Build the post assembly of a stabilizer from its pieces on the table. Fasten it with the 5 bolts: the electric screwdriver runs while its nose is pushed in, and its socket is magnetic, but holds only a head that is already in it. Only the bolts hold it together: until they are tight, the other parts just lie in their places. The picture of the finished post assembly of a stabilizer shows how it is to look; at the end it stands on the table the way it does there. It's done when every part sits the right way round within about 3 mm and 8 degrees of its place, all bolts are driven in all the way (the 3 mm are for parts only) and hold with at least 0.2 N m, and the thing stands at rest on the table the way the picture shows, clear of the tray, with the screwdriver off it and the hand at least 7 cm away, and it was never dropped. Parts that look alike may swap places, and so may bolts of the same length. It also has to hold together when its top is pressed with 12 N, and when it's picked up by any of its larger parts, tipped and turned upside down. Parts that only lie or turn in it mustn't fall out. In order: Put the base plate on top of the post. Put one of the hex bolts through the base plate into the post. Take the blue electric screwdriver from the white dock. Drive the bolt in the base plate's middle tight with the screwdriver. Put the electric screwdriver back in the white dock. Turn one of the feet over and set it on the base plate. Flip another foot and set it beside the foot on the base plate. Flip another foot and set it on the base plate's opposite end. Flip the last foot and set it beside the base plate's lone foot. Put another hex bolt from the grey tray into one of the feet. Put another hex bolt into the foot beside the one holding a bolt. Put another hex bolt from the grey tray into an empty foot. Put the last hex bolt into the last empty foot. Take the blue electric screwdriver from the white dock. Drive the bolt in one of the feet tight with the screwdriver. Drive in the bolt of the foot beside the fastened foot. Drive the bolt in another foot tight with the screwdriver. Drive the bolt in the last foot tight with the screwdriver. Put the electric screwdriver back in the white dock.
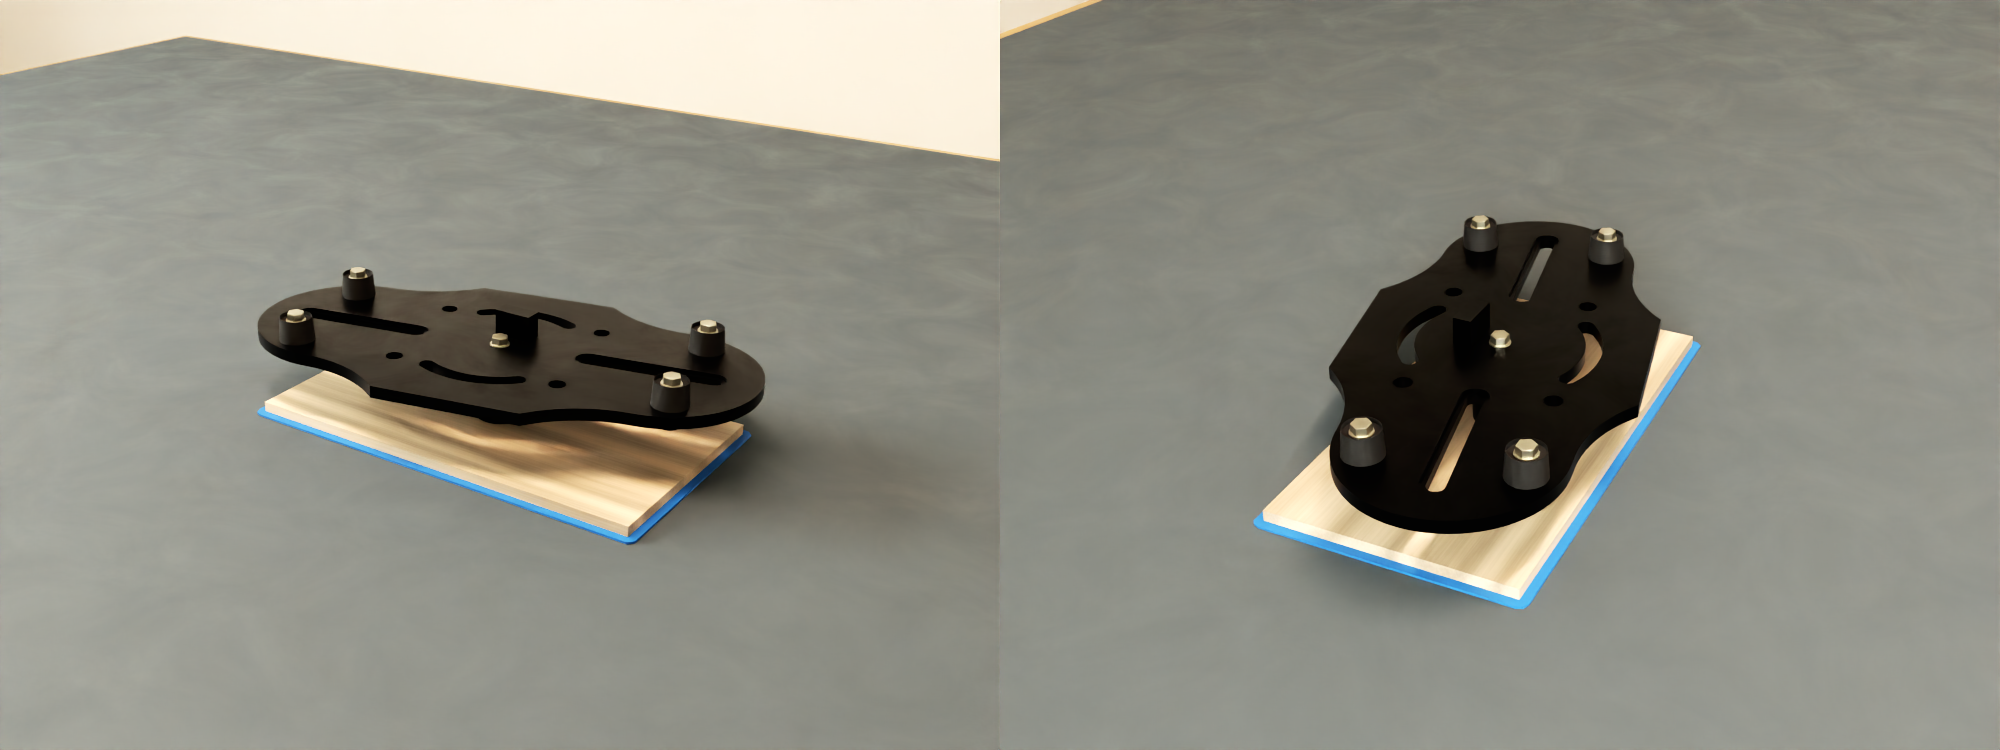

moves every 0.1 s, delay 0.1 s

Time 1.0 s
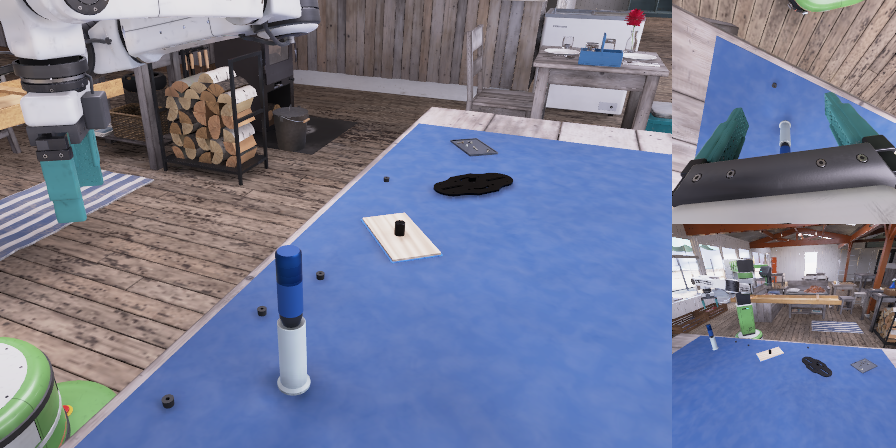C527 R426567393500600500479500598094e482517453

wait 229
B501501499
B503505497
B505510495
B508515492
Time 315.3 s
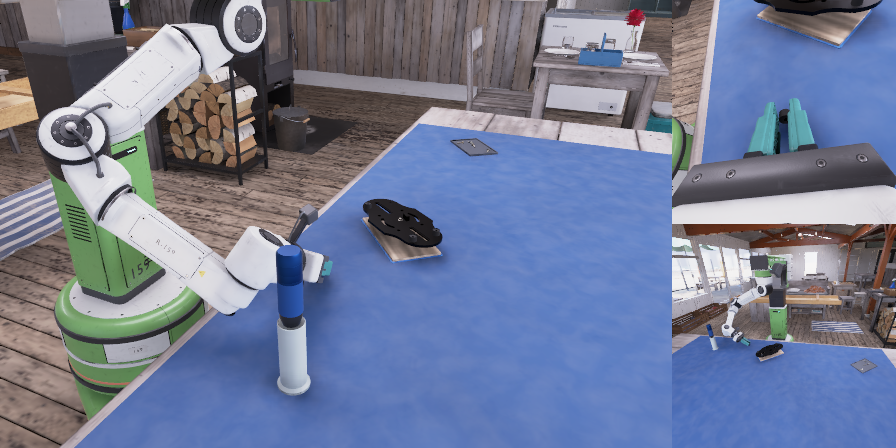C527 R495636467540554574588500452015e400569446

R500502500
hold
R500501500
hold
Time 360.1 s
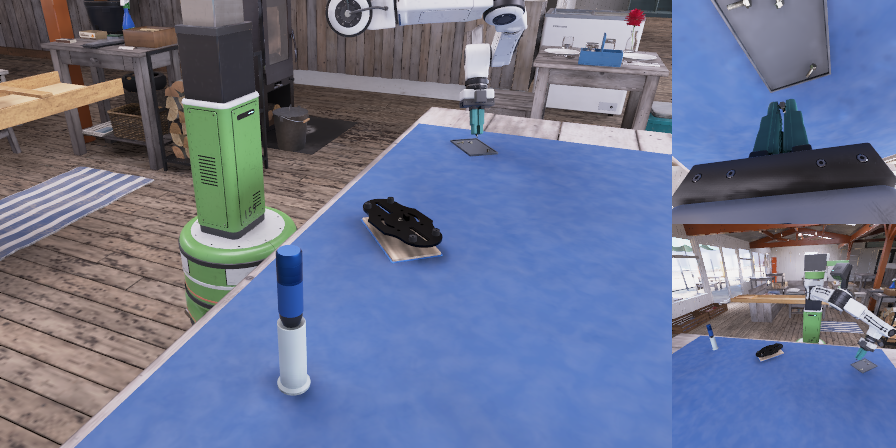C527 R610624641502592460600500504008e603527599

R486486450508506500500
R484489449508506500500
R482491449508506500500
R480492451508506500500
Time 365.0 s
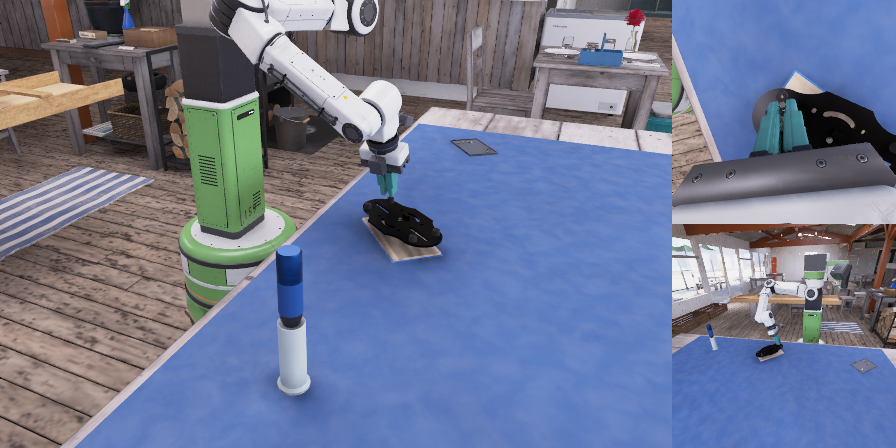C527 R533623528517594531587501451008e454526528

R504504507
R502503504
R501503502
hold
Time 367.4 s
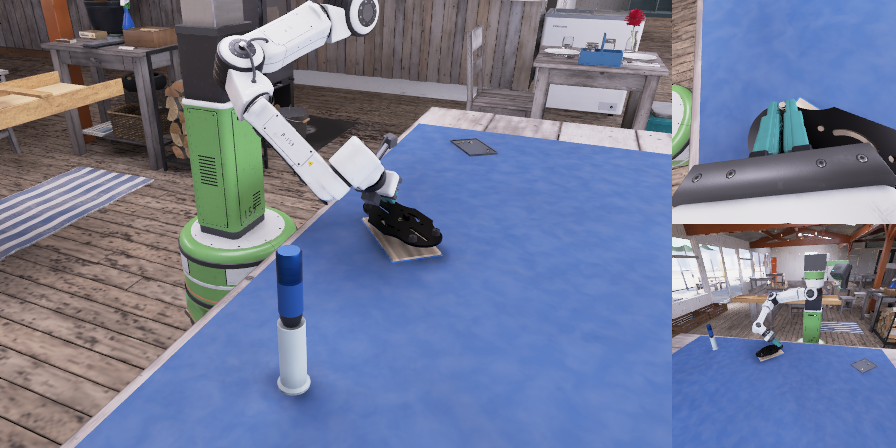C527 R533627530538562568587500451008e451554534

hold
hold
R500500500500500501500
hold
hold
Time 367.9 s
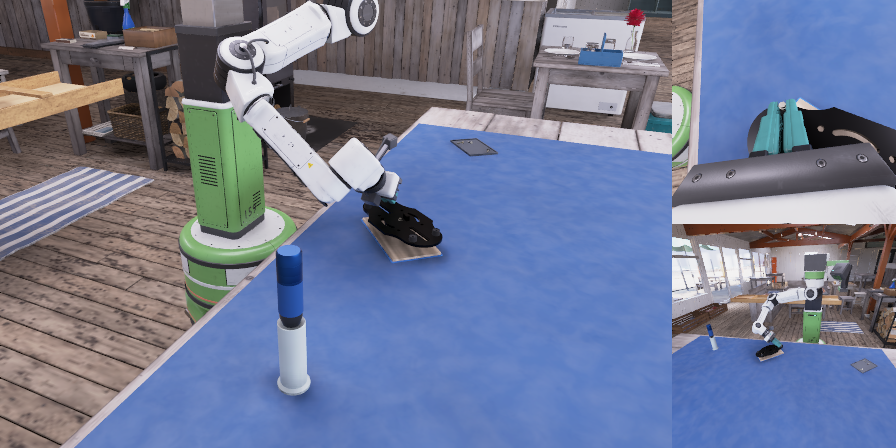C527 R533627530538562568587500451008e451555534

Re497514507
hold
hold
hold
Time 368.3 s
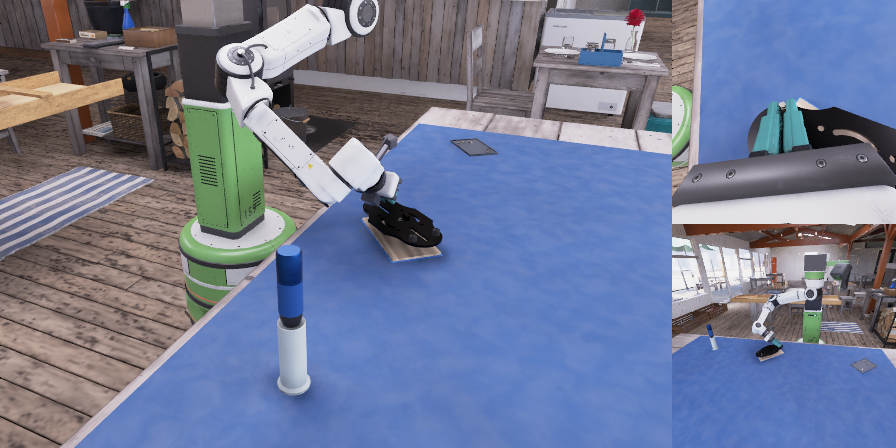C527 R533627529538562568587500451008e450558535

hold
hold
R500500500500500500514
hold
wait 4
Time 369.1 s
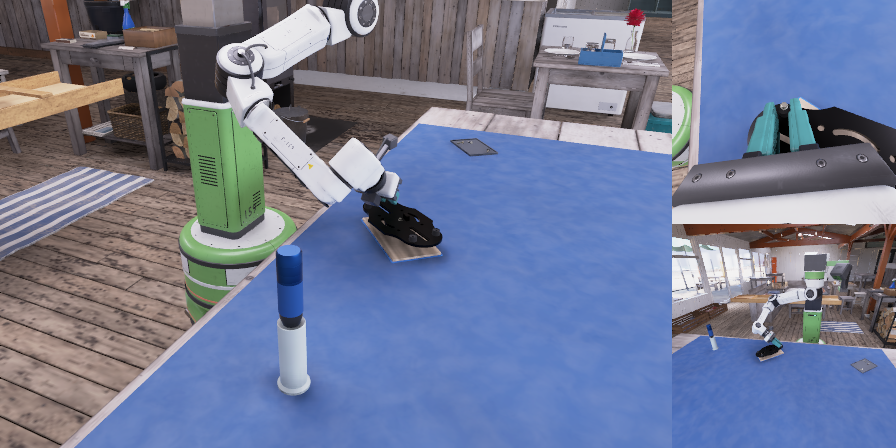C527 R533628529538562568587500451021e450558535

hold
hold
hold
hold
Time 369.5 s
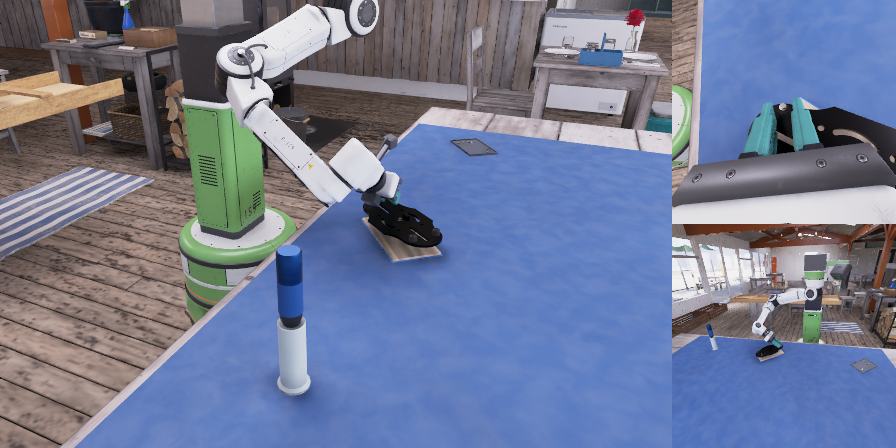C527 R533628529538562568587500451022e450558535

hold
hold
hold
hold
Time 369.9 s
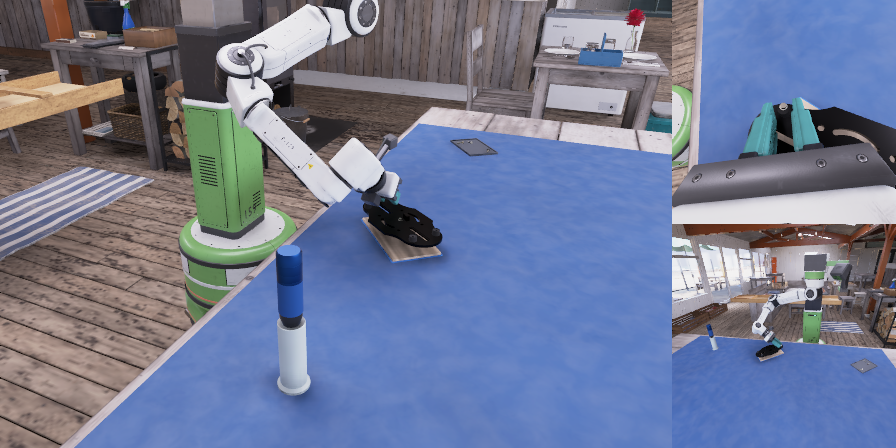C527 R533628529538562568587500451022e450558535

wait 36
R500498501
R500495501
R501491501
R502485503
R503479505499500500493
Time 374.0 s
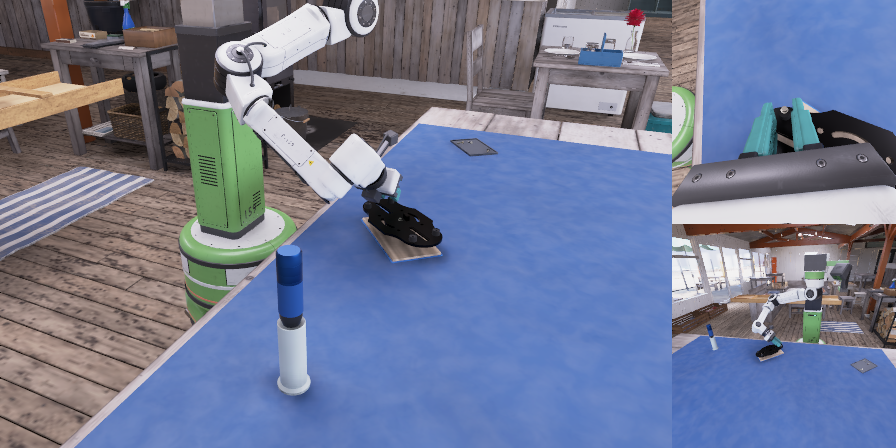C527 R534625530538562568587500451022e450557535

R506474509497500501500
R510470514495500503500
R515467519494499504500
R519467524493499504500
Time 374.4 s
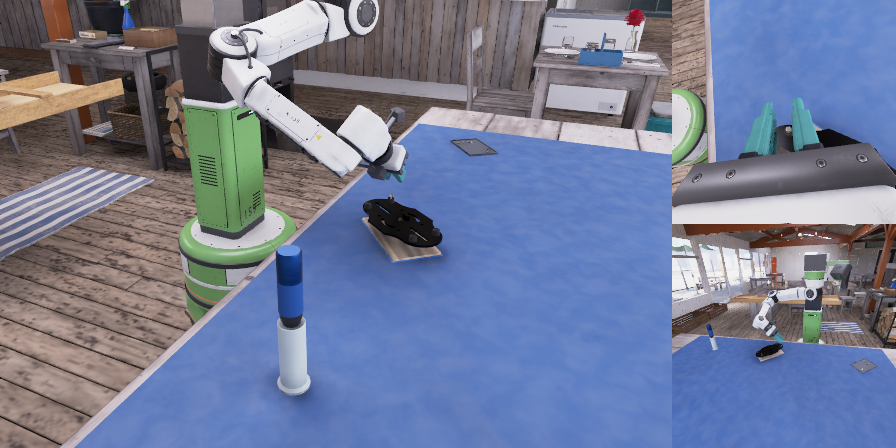C527 R537614535536567565587500451021e447550535

R523469530491499505500
R525473535489499506500e512462486
R526478537489499506500
R527483538489499506500
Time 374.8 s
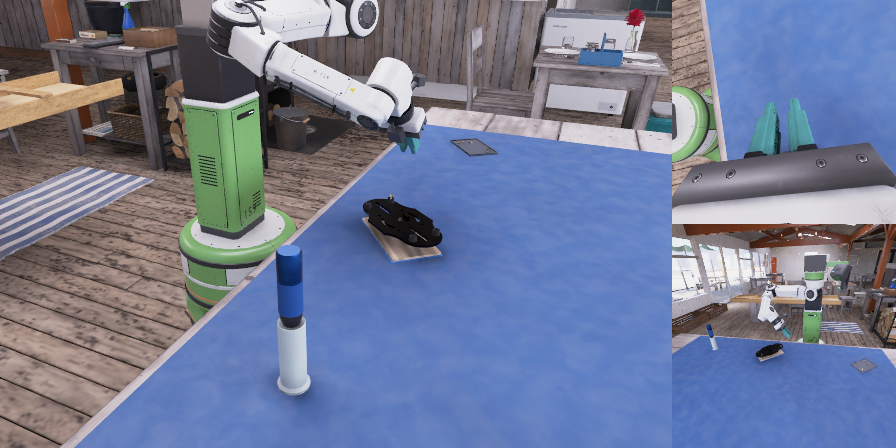C527 R546602547529578555588501452015e450536531

R529486539488499506500
R530489540488499506500
R530490541489499506500
R530492541489499506500e582459476
